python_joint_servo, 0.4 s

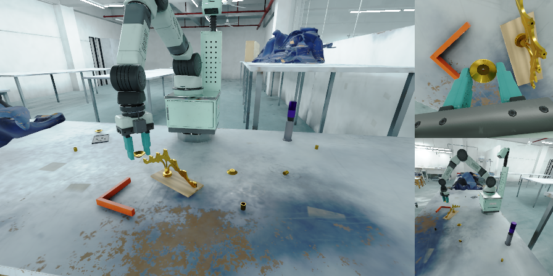R joints 10 47 8 98 -11 35 -44, 508 -66 133, 0 0 -100, -76 66 0, 41. Camera 1032 231 401, -92 -14 -36, -15 99 0
arm.servo_j([0.176, 0.828, 0.147, 1.713, -0.193, 0.610, -0.775])
arm.gripper.move(0.041)

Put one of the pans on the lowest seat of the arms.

arm.servo_j([0.007, 0.859, 0.159, 1.705, -0.213, 0.593, -0.693])
arm.gripper.move(0.038)
